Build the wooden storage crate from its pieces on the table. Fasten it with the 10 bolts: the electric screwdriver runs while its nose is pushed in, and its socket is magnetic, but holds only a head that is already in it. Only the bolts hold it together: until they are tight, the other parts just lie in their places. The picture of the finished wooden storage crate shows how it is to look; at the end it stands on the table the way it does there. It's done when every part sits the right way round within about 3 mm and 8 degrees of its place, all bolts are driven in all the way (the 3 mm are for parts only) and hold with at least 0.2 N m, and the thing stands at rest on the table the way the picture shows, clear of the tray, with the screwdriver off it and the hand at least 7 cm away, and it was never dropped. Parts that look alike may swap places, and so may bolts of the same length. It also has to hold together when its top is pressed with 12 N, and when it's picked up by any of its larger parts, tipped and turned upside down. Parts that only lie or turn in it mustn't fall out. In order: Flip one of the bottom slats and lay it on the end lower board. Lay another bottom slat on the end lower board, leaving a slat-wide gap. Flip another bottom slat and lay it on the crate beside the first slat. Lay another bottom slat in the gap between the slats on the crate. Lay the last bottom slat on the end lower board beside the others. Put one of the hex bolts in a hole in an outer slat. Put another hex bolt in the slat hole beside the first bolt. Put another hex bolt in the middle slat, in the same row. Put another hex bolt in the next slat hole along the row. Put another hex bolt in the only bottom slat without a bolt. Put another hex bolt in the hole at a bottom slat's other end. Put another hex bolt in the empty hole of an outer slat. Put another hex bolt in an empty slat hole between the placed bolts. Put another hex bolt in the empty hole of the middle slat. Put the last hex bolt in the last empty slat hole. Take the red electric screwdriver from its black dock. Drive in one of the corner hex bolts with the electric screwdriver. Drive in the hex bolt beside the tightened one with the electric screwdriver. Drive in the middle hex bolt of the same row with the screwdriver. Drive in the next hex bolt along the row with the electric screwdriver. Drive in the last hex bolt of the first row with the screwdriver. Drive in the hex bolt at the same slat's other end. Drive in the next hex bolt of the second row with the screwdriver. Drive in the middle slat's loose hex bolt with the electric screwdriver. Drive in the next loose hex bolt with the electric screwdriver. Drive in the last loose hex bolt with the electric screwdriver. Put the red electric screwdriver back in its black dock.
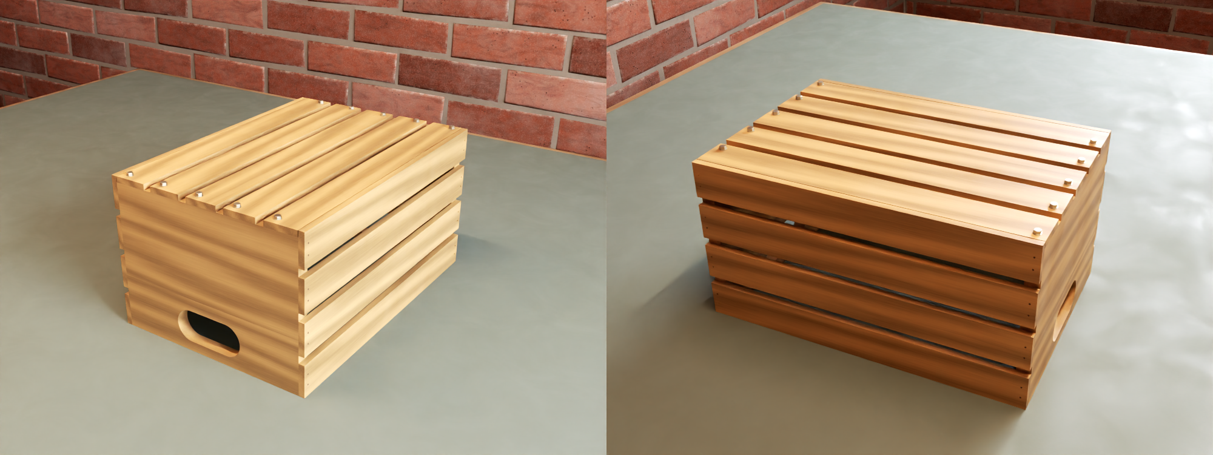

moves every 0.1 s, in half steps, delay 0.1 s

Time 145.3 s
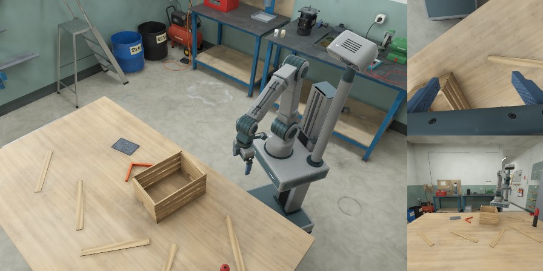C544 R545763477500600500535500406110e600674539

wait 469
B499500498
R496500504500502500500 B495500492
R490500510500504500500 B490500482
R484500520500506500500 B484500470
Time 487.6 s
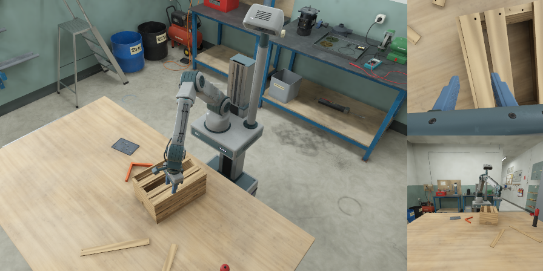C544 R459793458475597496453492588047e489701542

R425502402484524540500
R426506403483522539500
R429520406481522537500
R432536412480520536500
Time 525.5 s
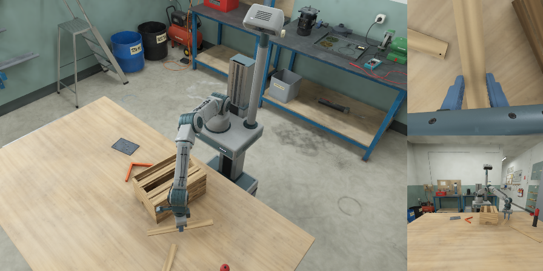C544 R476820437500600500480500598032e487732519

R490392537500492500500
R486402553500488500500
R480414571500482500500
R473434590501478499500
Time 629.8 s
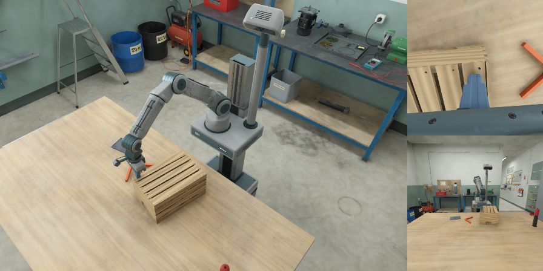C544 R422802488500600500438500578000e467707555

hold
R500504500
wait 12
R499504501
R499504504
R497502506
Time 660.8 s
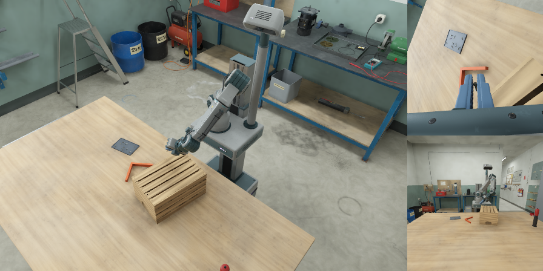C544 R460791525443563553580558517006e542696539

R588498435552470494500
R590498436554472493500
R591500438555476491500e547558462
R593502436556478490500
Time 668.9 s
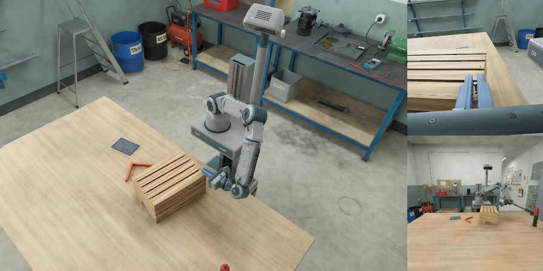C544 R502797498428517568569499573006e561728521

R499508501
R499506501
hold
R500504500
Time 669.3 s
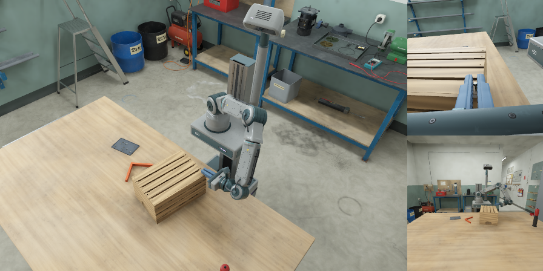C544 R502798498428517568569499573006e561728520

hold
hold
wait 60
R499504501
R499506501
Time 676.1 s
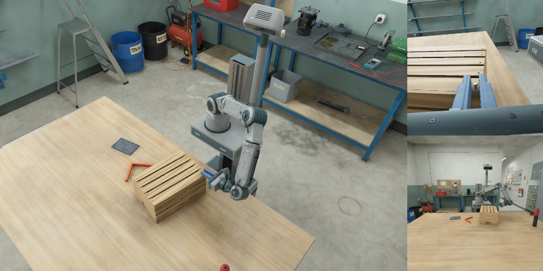C544 R502800498428517568569499573015e561729520

hold
hold
hold
hold
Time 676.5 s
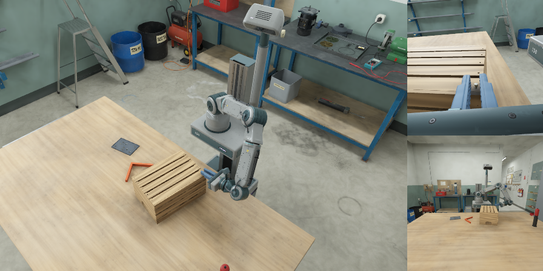C544 R502799498428517568569499573013e561729520

hold
hold
hold
hold
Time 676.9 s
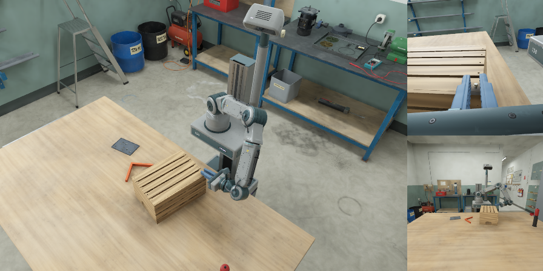C544 R502799498428517568569499573013e561729520

hold
hold
hold
hold
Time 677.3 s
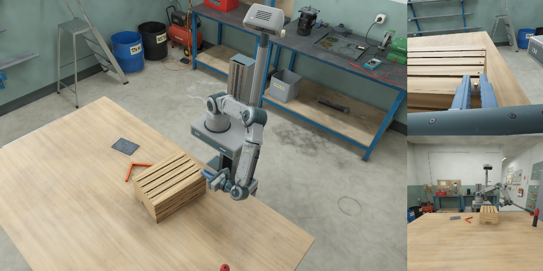C544 R502799498428517568569499573013e561729520

hold
hold
hold
hold
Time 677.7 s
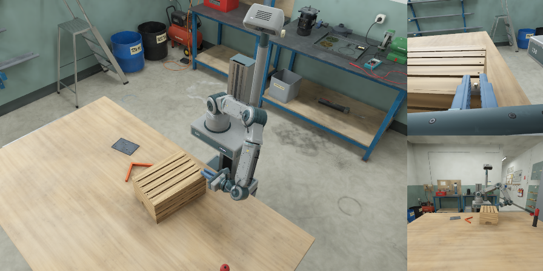C544 R502799498428517568569499573013e561729520

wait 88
R500498500
R504486496497500500500
R507472490494500503500
R487472502479504511500
R461480521461508518500
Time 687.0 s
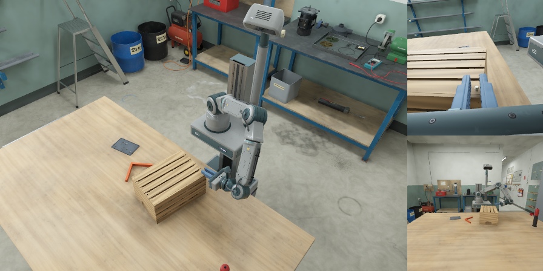C544 R501795498429520567570509571013e561726521

R438486537446514523500
R431490542439518525500
R428490545437520526500e492454529
R427490546439522527500
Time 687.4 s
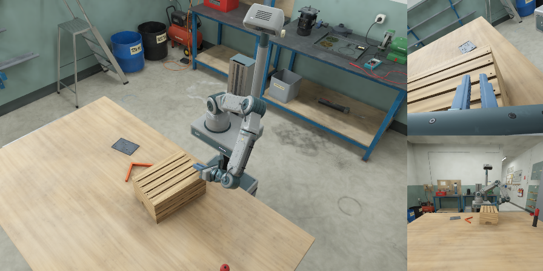C544 R487793506432535564572548550013e559716526

R429488546439526527500
R429488546437528526500
R429490546439532525500
R428494548440534523500
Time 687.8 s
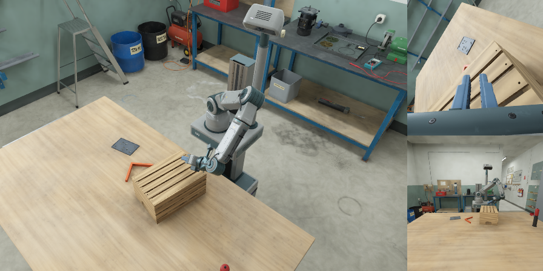C544 R474791514436549560568572514013e555708532

R425498548443536523500
R425500548444538522500e475476512
R428500548445540520500
R429500546447542519500
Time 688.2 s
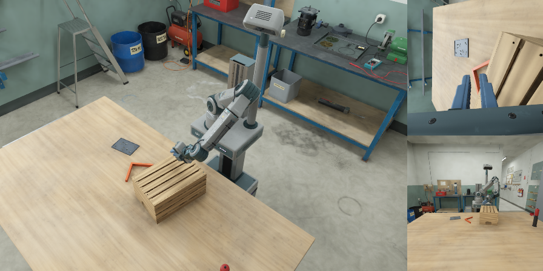C544 R459791524443562554554578467013e550703534

R431502548447544519500
R431502548447546516500
R431504548450548516500
R429502546452550513500
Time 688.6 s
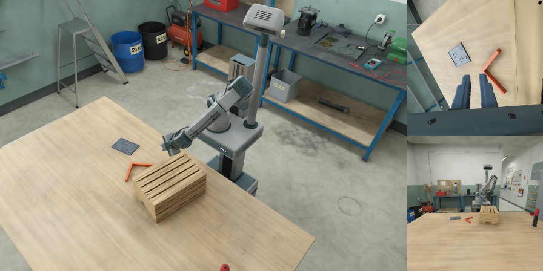C544 R445792533452575546528563427013e540699536

R431504545454552511500
R432506546454554511500
R432512549455556510500
R434518547458558507500
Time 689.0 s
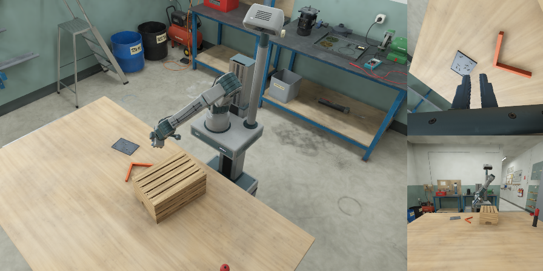C544 R431793543461585537492537407013e526696537

R432524546461560504500
R432532546462560503500
R432540546463560501500
R432548546466562501500
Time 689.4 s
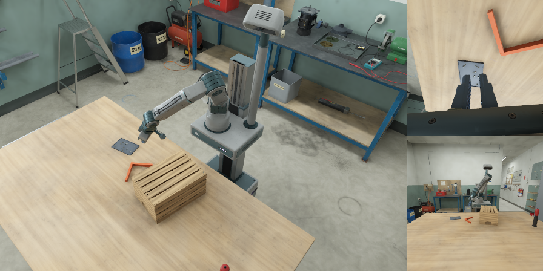C544 R418800552473593527452511413013e506696539

R431556545467564500500e391534505
R431564545469564498500
R431570545472564495500
R431572545471566492500
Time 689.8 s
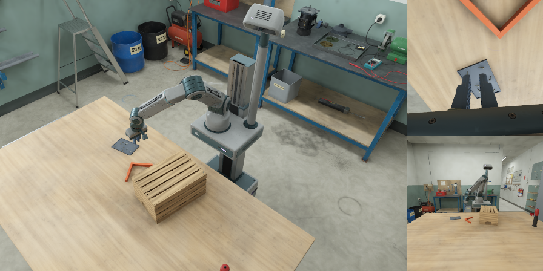C544 R404812561485598516419497442013e484705540

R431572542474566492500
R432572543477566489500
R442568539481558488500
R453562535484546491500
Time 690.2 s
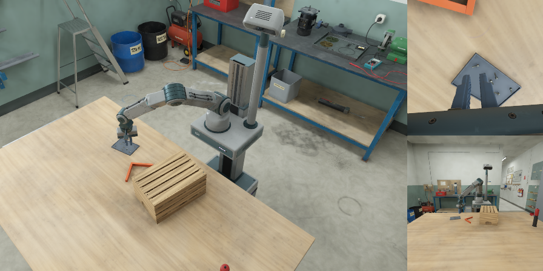C544 R390827569497600505401498484013e462719546

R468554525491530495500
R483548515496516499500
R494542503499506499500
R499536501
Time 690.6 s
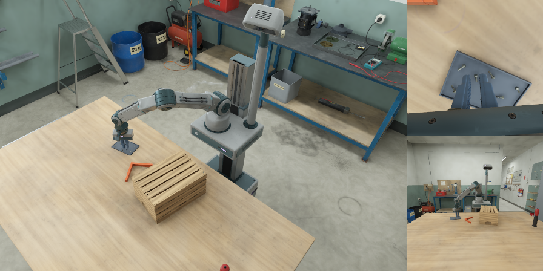C544 R386837573501600501400501499013e454727549

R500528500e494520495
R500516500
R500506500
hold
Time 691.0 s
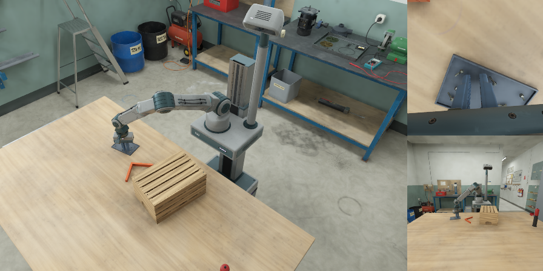C544 R386841573501600501400501499013e453730549

hold
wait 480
R500496500
R500480500500502500500
R499466501500506500500
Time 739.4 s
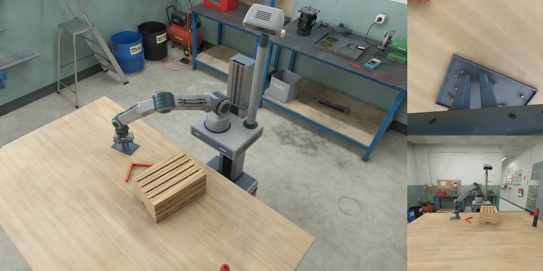C544 R386840573501600501400501499013e453730549

R493466507500524500500
R488476513500544500500
R482488516500560500500
R481492518500568500500
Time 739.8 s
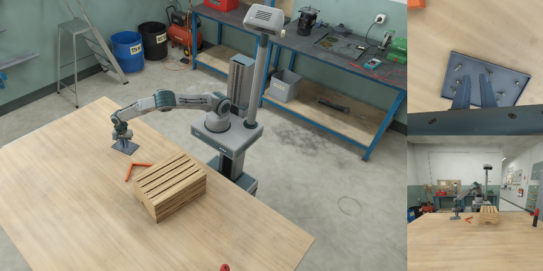C544 R384834574501600500402501520013e453729549

R481496520500572500500
R481496523500572500500
R479496522499570501500e489526498
R479496522501570501500
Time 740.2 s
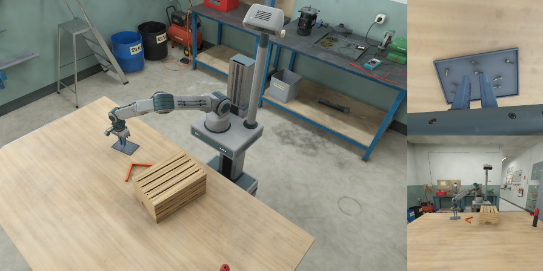C544 R380833578501600500423501564013e451734549

R479496522501572501500
R479496522500572500500
R479494522499572501500
R479494522500570500500
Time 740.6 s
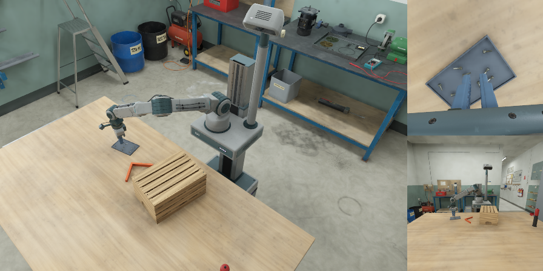C544 R375832583501600500469500595013e448738550

R484496518500562500500
R486504515500552500500
R492522509500536500500
R494536503500520500500
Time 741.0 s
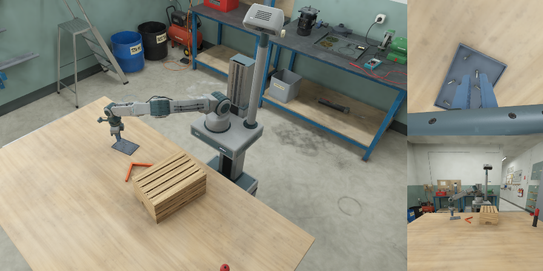C544 R372833586501600500504500600013e446742551

R499542501e493530496
R500536500
R500524500
R500512500
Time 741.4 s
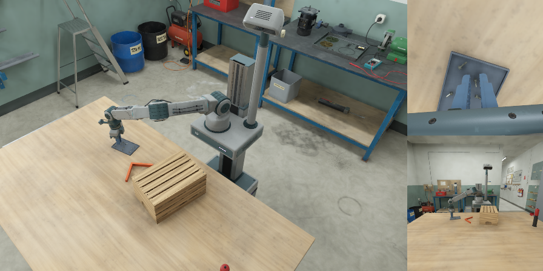C544 R372840586501600500509500600013e445747551

R500504500
hold
hold
hold
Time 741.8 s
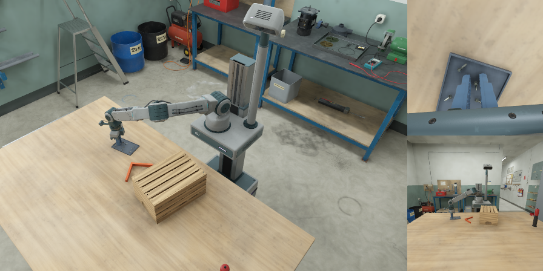C544 R372841586501600500509500600013e444747551

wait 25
R500502500
R500504500
R500506500
hold
hold
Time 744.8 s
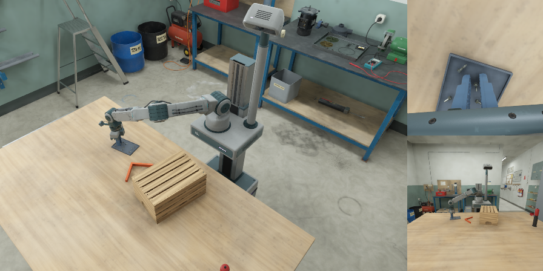C544 R372842586501600500509500600013e444748551

R500500500500500500487
hold
R500500500
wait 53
R500492500
R500476500
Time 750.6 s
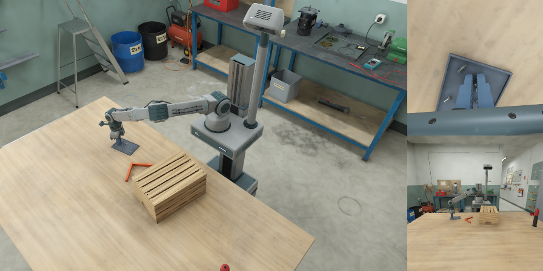C544 R372842586501600500509500600006e444748551

R506458497501492501500
R517446491504478504500
R530440479507460507500
R543438472512444508500
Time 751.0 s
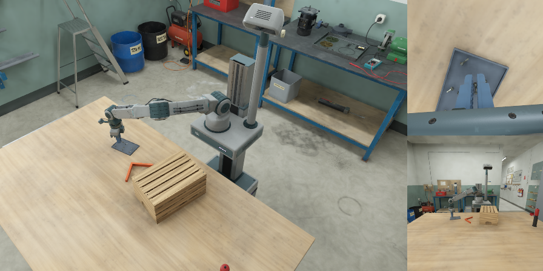C544 R374833585498600501499499600006e449739547

R553438467516434507500e572432450
R555440464517430505500
R555442461517430505500
R554442463520430505500
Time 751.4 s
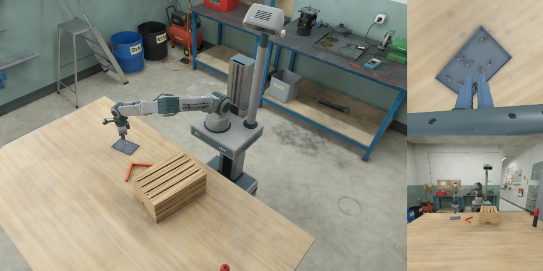C544 R386820578490599510450486586006e465725539

R554442463523432502500e587442469
R555440464524432501500
R554440466524432498500
R553442467524432498500
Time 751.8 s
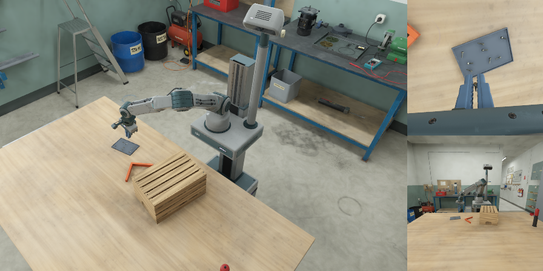C544 R395809571482597517420475555006e483712534

R551450466527434498500
R553456464528434496500e589466487
R554460463531436493500
R553466462532436492500
